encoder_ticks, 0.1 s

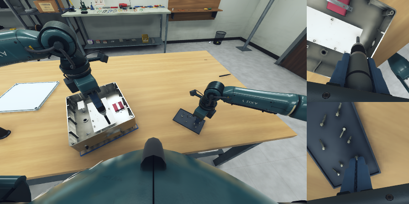R joints 72 53 -93 106 -105 76 11, 424 -234 15, 0 0 -100, 70 -71 0, 2. L joints 104 56 -94 121 -80 92 15, 382 210 212, 1 -1 -100, -76 -65 0, 29. Torso joints 346. Base. Head 0 48. Camera 108 0 512, 67 0 -74, 0 -100 0
2870,2646,987,3254,849,2917,2170,2,3231,2683,974,3422,1139,3093,2220,29,346,0,0,2048,2048,2595

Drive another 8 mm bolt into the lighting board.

2868,2646,986,3252,848,2914,2169,0,3231,2680,975,3421,1142,3093,2222,16,346,0,0,2048,2049,2595
